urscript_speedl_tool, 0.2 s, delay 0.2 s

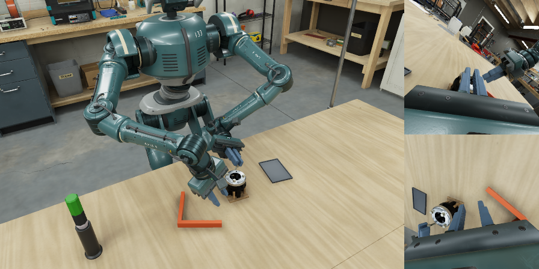R 22 640 617, 33 94 11, -63 30 -71, 30. L 86 614 745, 30 0 -96, -87 -41 -27, 8. Base. Camera 721, -3 56 83, 100 5 0

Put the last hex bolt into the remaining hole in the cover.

speedl(in_tool([0.000, 0.000, 0.000, 0.00, 0.00, 0.00]), a=5) # right
rq_move(186) # right
speedl(in_tool([-0.014, -0.007, 0.007, 0.00, 0.00, 0.00]), a=5) # left
rq_move(246) # left
set_base([0.000, 0.000, 0.00])
